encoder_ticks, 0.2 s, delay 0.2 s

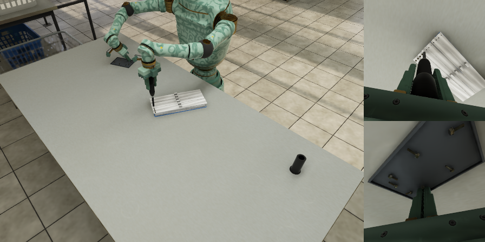R joints 94 51 -100 85 -116 116 -3, 460 -329 18, -47 3 -88, -5 -100 0, 2. L joints 101 23 -75 55 124 -125 -12, 661 214 175, 1 0 -100, -100 -5 -1, 34. Torso joints 221. Base. Camera 1275 1115 965, -48 -53 -70, -73 68 -1
3112,2631,907,3013,725,3365,2019,2,3201,2306,1198,2676,3457,624,1910,34,221,0,0,2048

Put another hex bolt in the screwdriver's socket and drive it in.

3111,2632,907,3013,726,3363,2019,0,3202,2307,1198,2678,3458,623,1911,24,221,0,0,2048
